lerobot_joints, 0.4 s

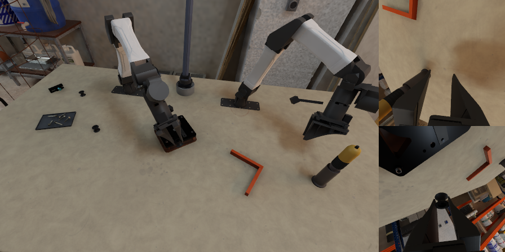R joints 39 24 90 20 83 21, 439 55 104, 48 54 -69, -45 83 34, 26. L joints -53 15 96 60 68 17, 323 518 99, 39 -12 -91, -84 35 -41, 46. Camera 841 160 618, -68 -11 -73, -17 99 1
{"right_j1.pos": 39.2, "right_j2.pos": 23.6, "right_j3.pos": 90.5, "right_j4.pos": 20.0, "right_j5.pos": 83.3, "right_j6.pos": 21.3, "right_grip.pos": 35, "left_j1.pos": -52.8, "left_j2.pos": 15.1, "left_j3.pos": 95.6, "left_j4.pos": 60.4, "left_j5.pos": 67.5, "left_j6.pos": 17.2, "left_grip.pos": 61}

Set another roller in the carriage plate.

{"right_j1.pos": 40.5, "right_j2.pos": 21.8, "right_j3.pos": 85.5, "right_j4.pos": 35.4, "right_j5.pos": 87.2, "right_j6.pos": 9.4, "right_grip.pos": 22, "left_j1.pos": -61.9, "left_j2.pos": 16.3, "left_j3.pos": 93.4, "left_j4.pos": 56.9, "left_j5.pos": 75.9, "left_j6.pos": 11.5, "left_grip.pos": 65}
